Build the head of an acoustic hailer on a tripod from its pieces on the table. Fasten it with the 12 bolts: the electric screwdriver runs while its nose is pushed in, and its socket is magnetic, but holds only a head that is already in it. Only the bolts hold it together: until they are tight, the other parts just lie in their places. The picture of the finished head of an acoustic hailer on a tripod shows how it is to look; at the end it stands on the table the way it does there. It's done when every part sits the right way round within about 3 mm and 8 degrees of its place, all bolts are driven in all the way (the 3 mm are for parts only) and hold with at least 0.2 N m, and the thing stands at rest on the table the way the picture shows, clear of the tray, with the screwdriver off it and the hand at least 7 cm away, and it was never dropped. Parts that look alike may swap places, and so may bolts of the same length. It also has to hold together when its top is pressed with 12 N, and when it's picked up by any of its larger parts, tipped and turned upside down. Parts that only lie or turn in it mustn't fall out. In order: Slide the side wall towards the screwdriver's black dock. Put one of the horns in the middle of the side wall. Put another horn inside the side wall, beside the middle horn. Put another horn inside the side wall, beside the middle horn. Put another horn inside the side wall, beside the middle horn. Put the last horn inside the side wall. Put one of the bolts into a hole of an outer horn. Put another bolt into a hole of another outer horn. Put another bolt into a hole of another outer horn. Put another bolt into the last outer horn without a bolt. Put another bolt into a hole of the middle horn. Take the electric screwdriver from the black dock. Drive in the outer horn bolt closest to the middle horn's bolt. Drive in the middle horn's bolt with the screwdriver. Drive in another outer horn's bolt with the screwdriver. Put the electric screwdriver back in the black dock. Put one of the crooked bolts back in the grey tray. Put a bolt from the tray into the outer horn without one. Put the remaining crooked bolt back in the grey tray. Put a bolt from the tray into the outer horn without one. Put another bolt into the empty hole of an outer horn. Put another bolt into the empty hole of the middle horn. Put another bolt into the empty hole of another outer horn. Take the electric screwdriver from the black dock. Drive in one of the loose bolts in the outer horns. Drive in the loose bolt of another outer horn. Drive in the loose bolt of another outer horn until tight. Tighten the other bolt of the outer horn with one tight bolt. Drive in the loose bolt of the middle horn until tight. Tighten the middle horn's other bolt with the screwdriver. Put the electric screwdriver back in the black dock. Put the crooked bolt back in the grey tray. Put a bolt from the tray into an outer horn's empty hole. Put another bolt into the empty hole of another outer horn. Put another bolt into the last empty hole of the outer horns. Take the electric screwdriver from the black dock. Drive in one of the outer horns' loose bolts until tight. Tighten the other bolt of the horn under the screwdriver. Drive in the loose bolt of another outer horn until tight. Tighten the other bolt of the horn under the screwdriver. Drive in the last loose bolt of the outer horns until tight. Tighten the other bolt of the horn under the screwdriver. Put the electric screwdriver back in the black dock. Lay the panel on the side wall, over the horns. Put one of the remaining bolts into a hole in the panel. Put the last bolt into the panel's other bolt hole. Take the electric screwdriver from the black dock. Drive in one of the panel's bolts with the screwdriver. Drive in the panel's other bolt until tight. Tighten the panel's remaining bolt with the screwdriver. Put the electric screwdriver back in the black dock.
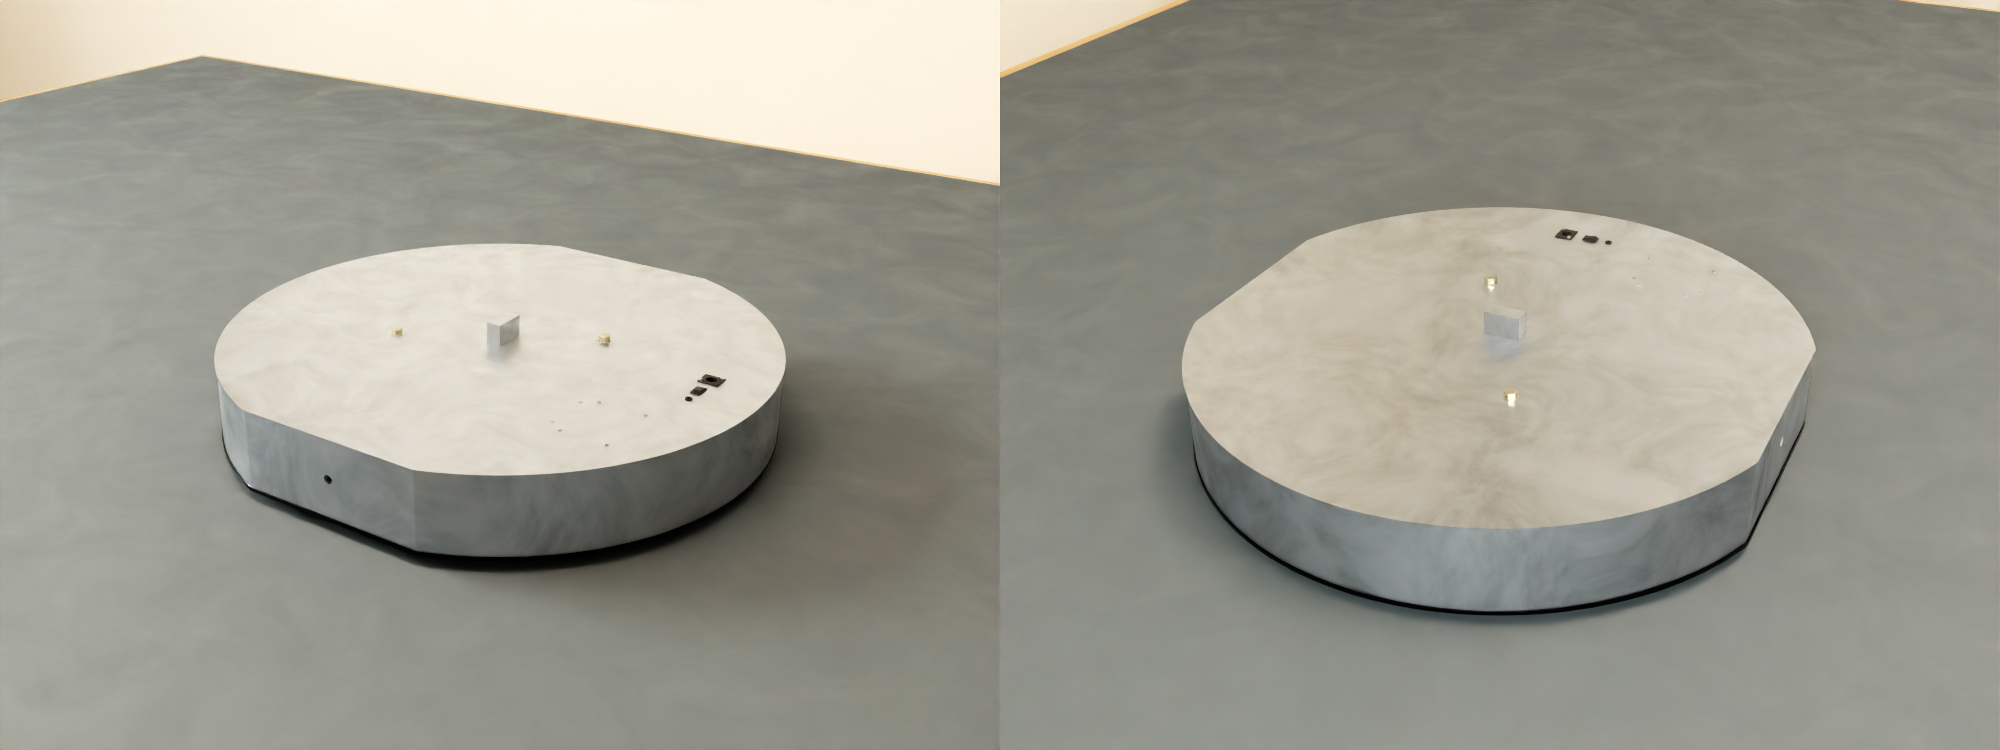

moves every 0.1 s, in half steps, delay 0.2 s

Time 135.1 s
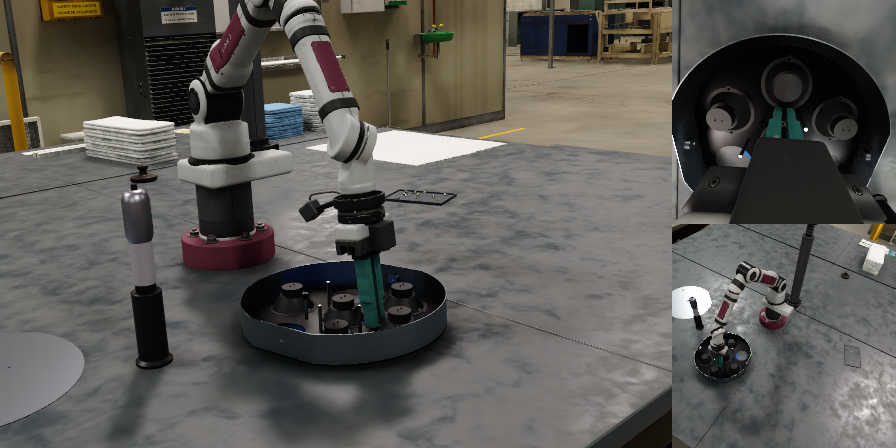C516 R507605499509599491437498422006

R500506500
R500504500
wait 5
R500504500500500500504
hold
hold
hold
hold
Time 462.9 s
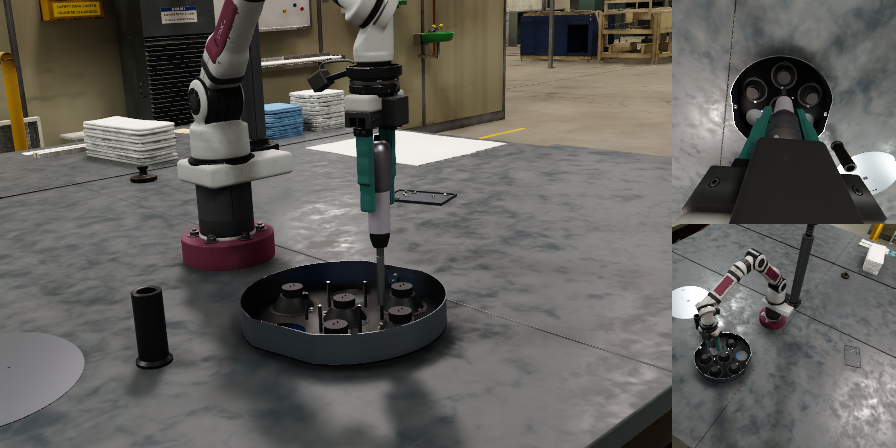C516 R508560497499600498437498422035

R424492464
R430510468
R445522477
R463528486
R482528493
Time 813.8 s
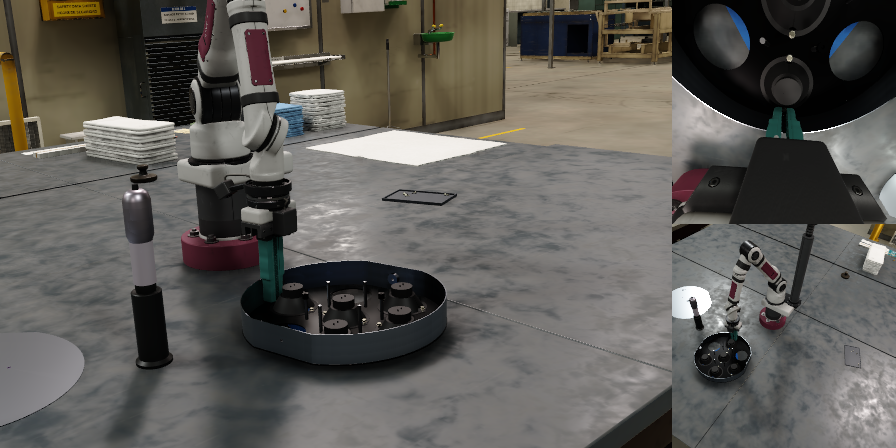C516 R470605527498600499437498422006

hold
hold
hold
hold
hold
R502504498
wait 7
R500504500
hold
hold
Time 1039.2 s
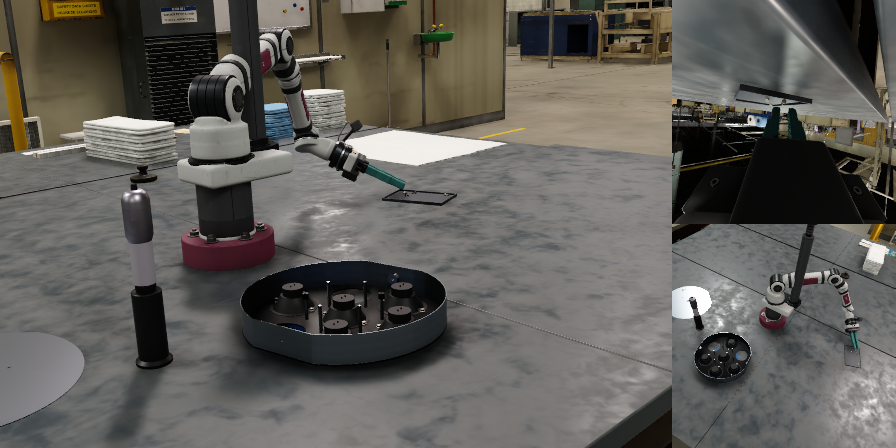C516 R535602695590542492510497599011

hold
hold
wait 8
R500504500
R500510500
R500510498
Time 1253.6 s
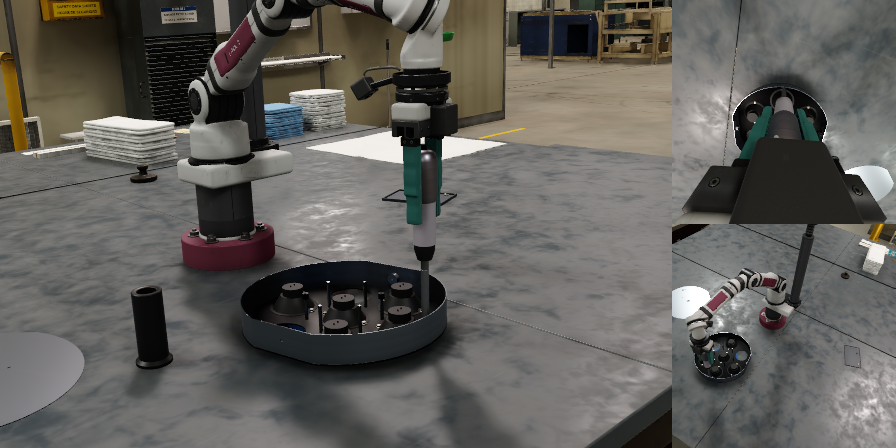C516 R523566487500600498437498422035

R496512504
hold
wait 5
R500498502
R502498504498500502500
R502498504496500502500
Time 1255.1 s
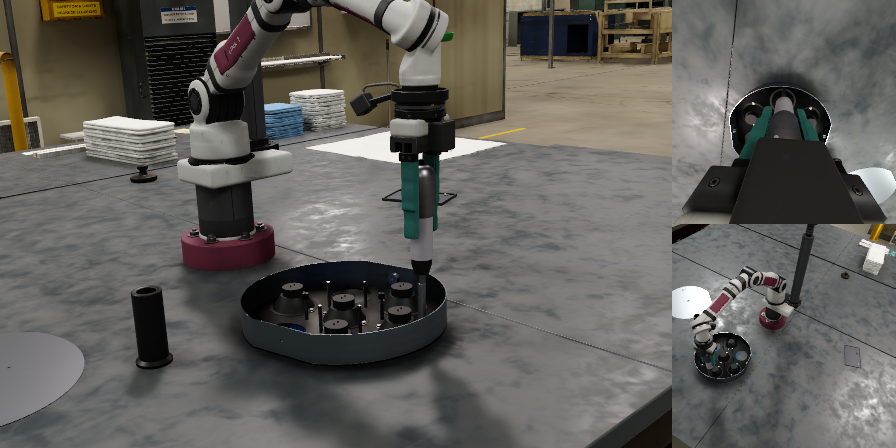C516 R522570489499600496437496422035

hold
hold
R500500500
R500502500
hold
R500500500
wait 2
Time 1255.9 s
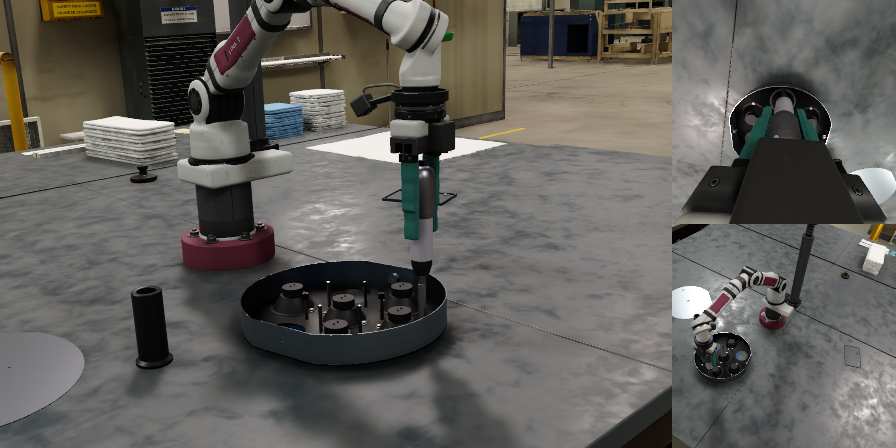C516 R522570489499600496437496422035

hold
hold
hold
hold
R500504500
R500508500
R500508500
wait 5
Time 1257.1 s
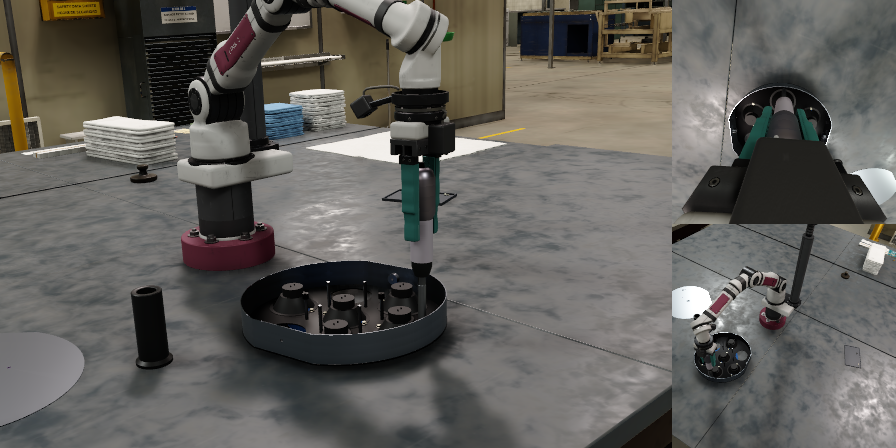C516 R522571489499600496437496422035

R500502500
R500500500
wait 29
R500502500
R500504500
R500506500
R500506500
R500506500
hold
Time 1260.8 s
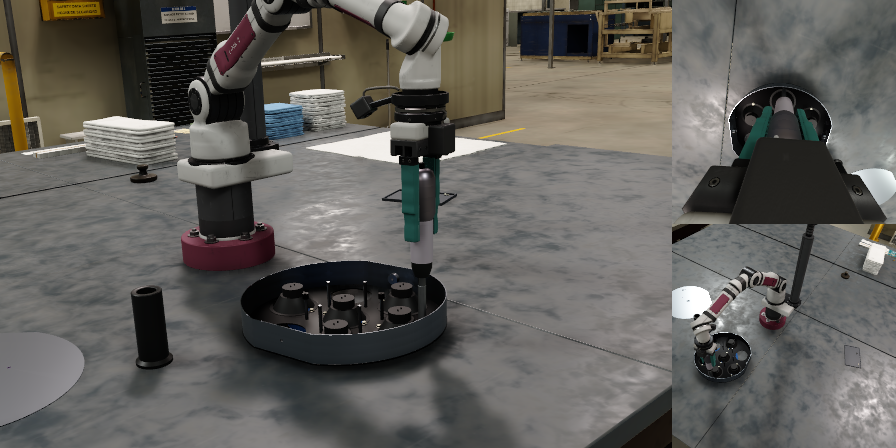C516 R522571489499600496437496422035

R500506500
hold
R500506500
R500506500
hold
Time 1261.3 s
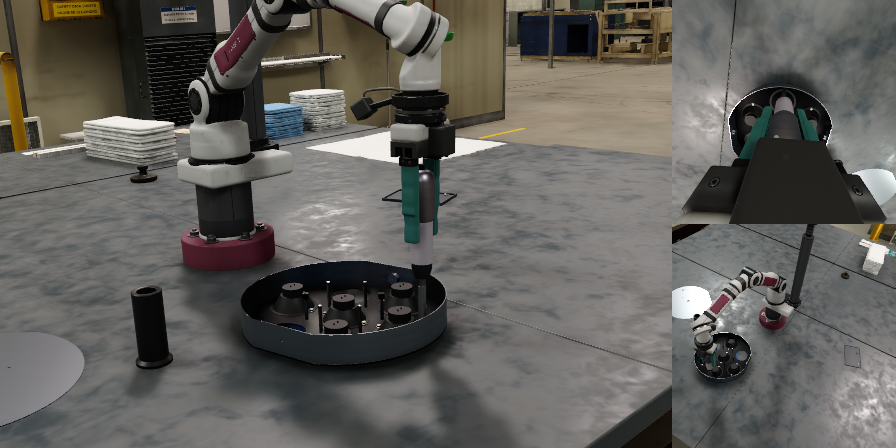C516 R522571489499600496437496422035

R500506500
hold
R500506500
R500508500
hold
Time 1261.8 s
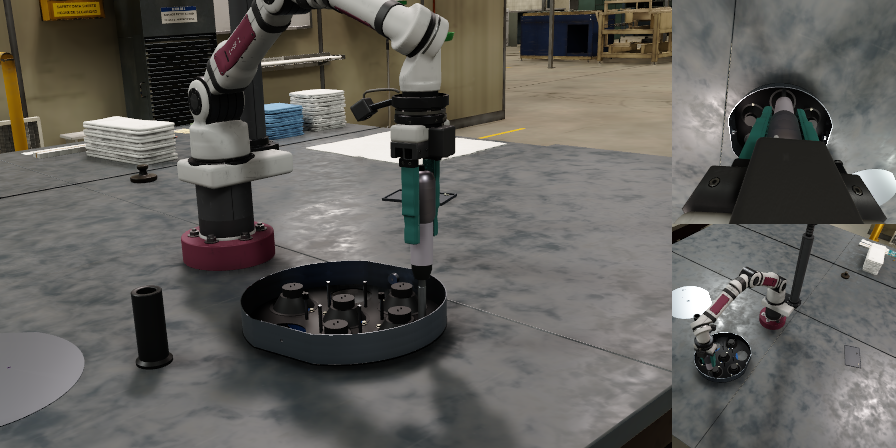C516 R522572489499600496437496422035

hold
hold
hold
R500506500
R500508500
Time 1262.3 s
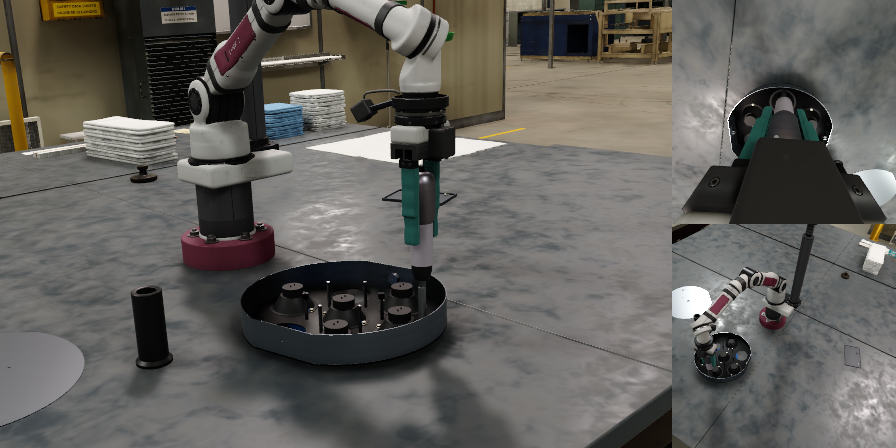C516 R522572489499600496437496422035

hold
hold
hold
R500508500
hold
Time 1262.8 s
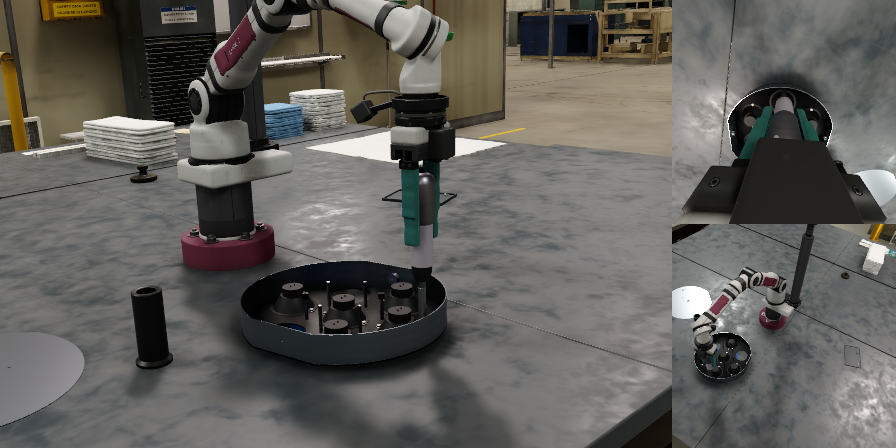C516 R522572489499600496437496422035

hold
hold
hold
hold
hold
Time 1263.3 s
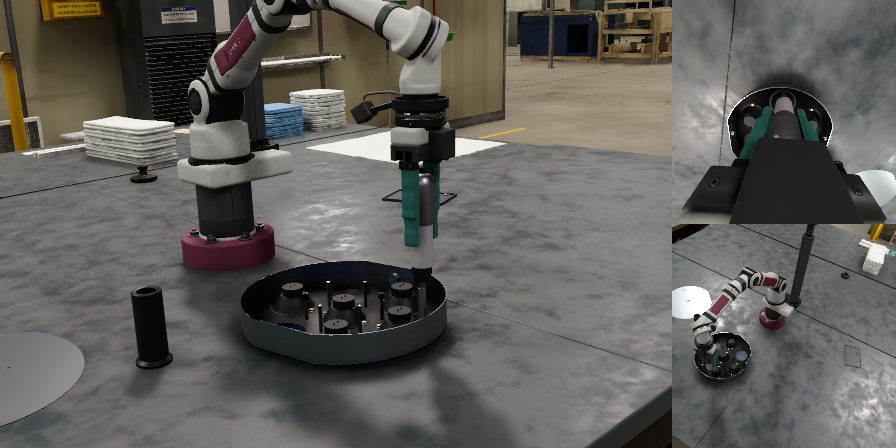C516 R522572489499600496437496422035

hold
R500508500
hold
hold
hold
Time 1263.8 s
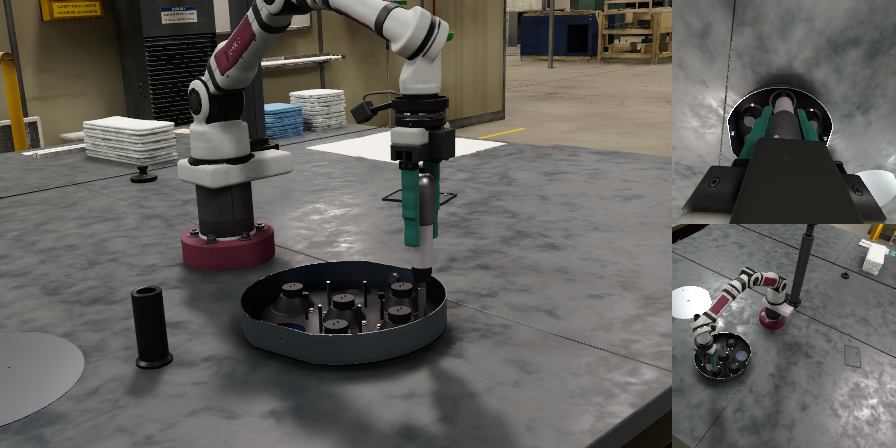C516 R522572489499600496437496422035

R500506500
hold
hold
hold
hold
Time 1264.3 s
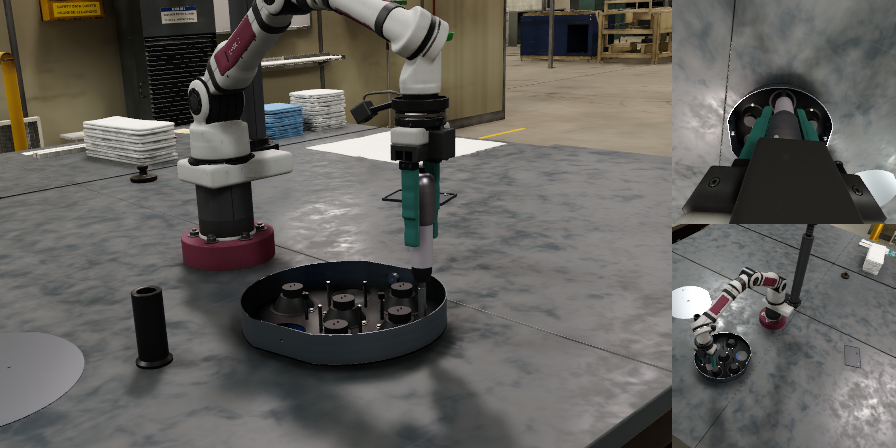C516 R522572489499600496437496422035

hold
hold
hold
hold
hold
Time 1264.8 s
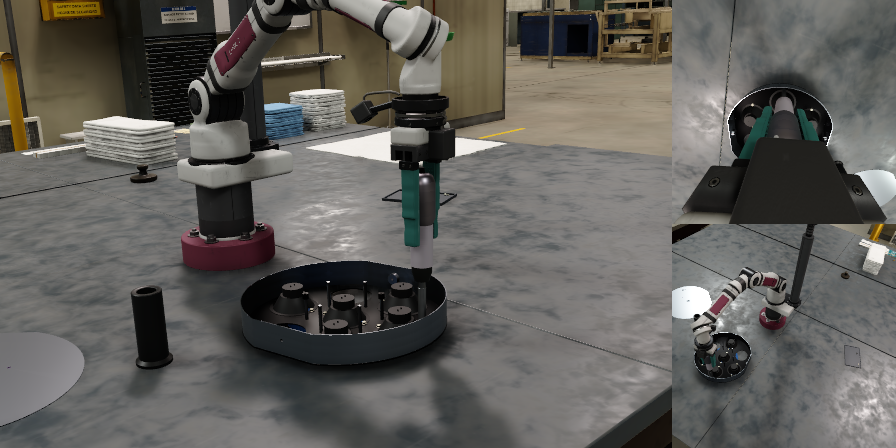C516 R522572489499600496437496422035

hold
hold
hold
hold
hold
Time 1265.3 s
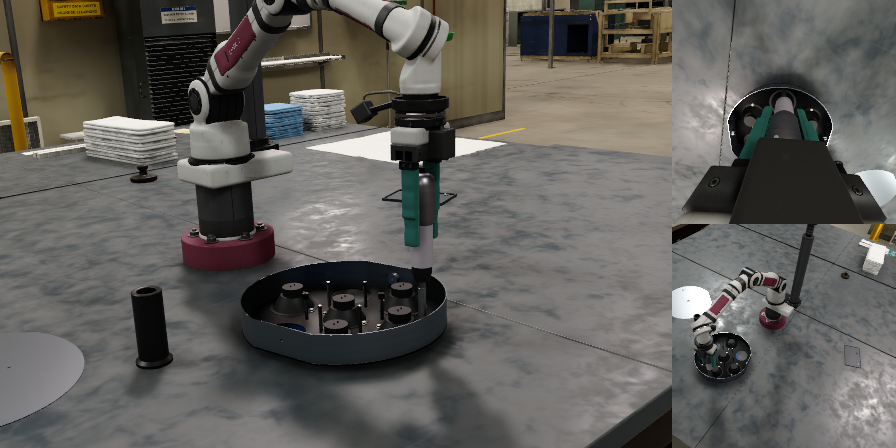C516 R522572489499600496437496422035

hold
hold
hold
hold
hold
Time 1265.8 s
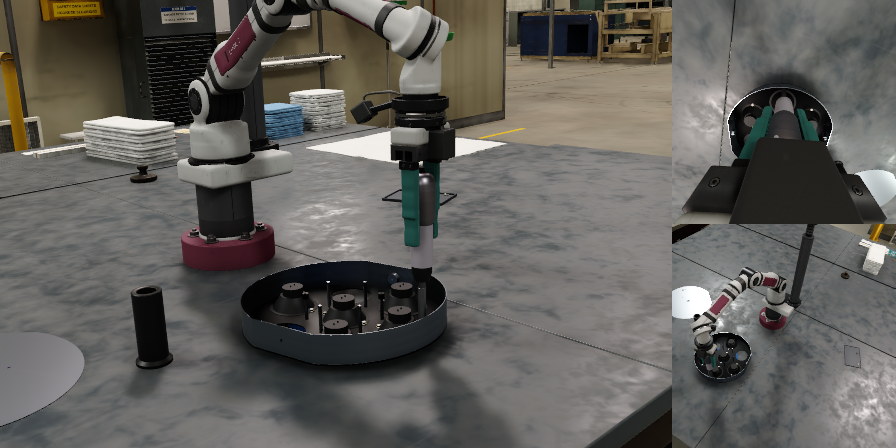C516 R522572489499600496437496422035

hold
hold
hold
hold
hold
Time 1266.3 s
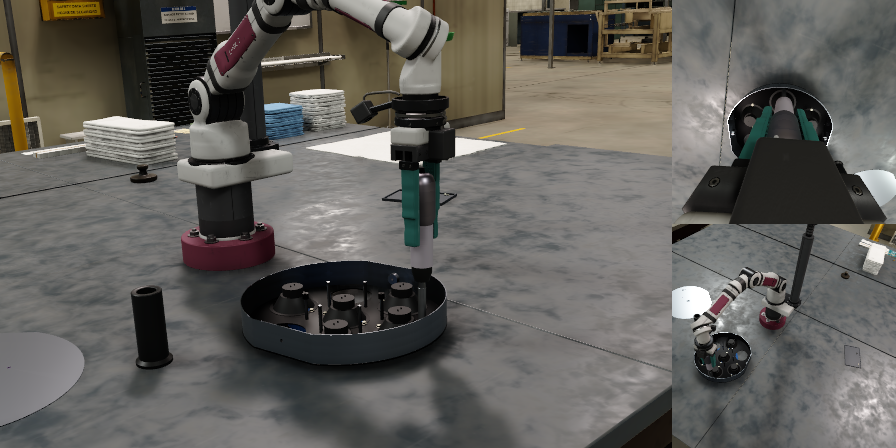C516 R522572489499600496437496422035

hold
hold
hold
hold
R500502500
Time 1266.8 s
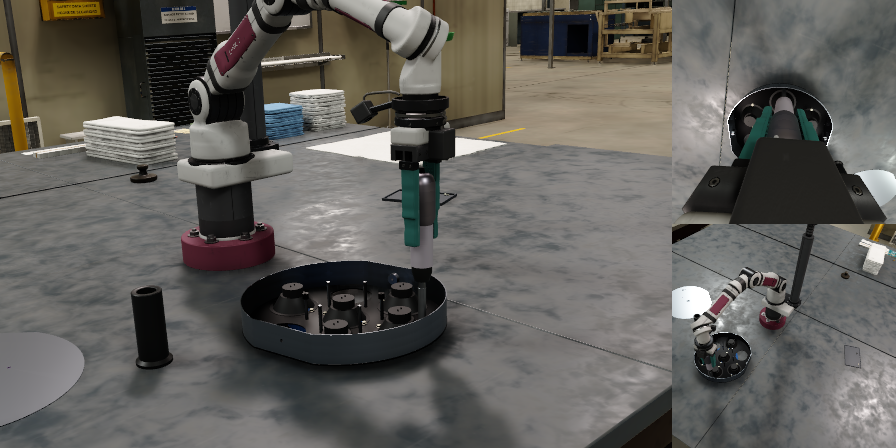C516 R522572489499600496437496422035

R500496500
R500496500
R500498500
hold
hold
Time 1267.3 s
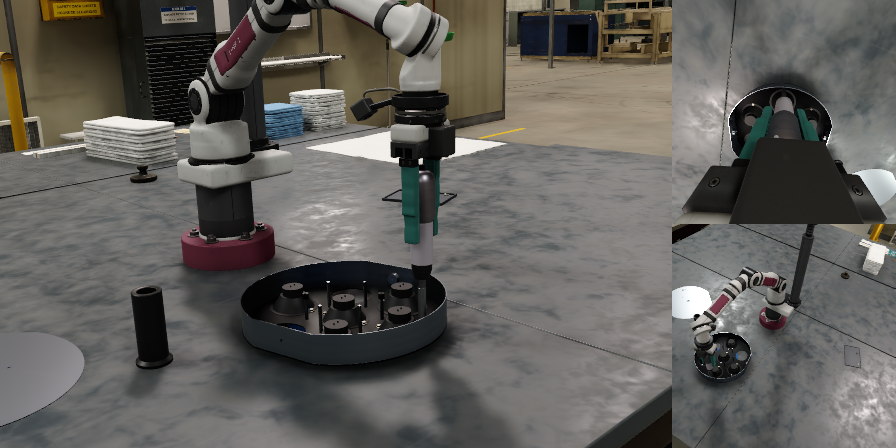C516 R522571489499600496437496422035

hold
hold
hold
hold
hold
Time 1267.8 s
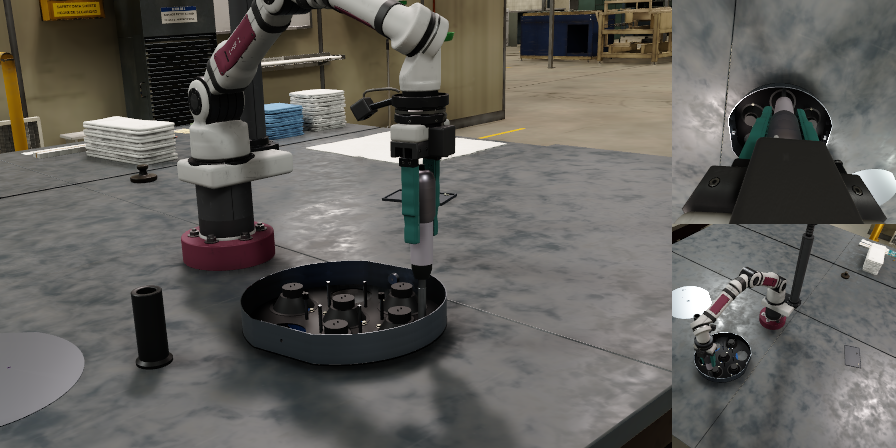C516 R522571489499600496437496422035

hold
hold
hold
hold
hold
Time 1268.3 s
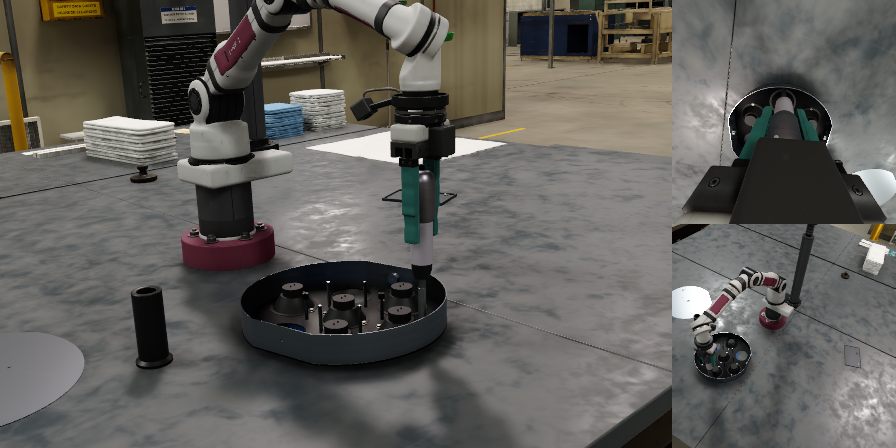C516 R522571489499600496437496422035

hold
hold
hold
hold
hold
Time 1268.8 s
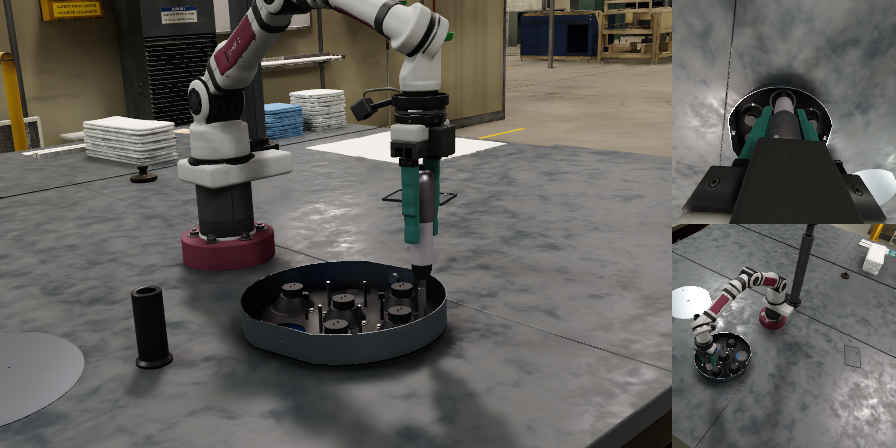C516 R522571489499600496437496422035

hold
hold
hold
hold
hold
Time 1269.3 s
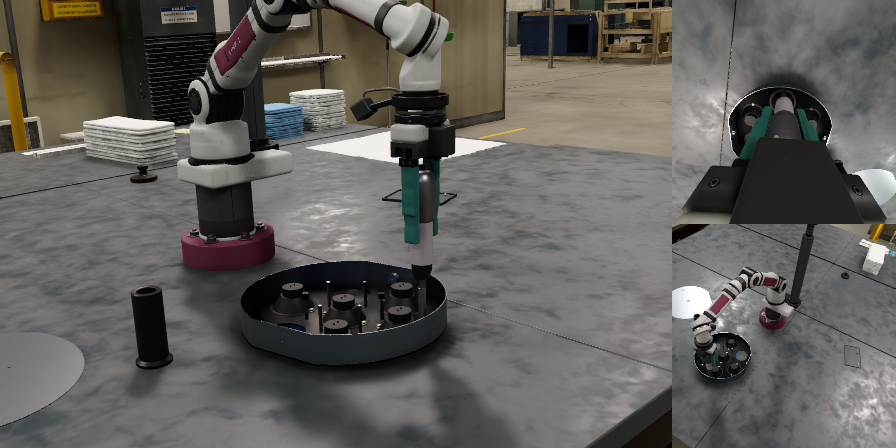C516 R522571489499600496437496422035

hold
hold
hold
hold
hold
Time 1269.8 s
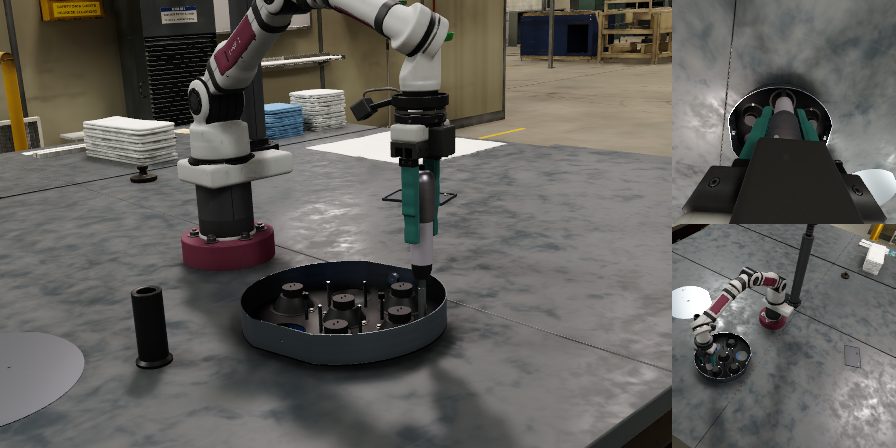C516 R522571489499600496437496422035

hold
hold
hold
R500488500
R500472500
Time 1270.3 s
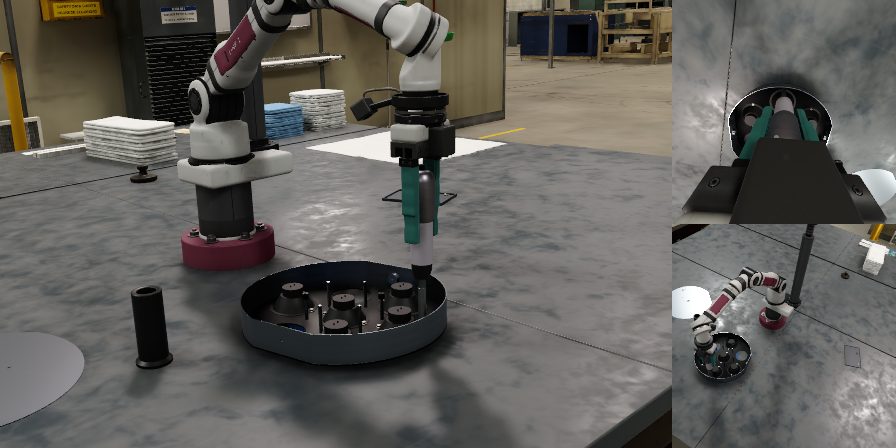C516 R522571489499600496437496422035

R498452502
R494444504
R475454518
R452474537502500500500
R440496544
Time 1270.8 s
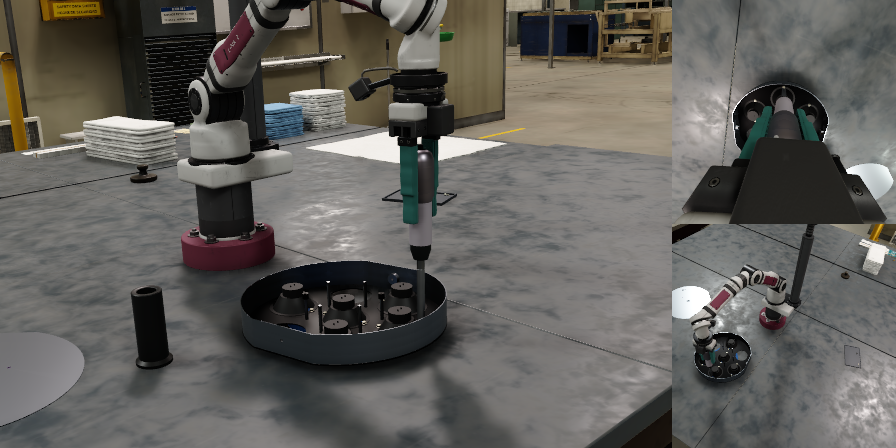C516 R521562489499600496437496422035

R442512539504500500500
R459524526
R477530515
R488530507
R494524502
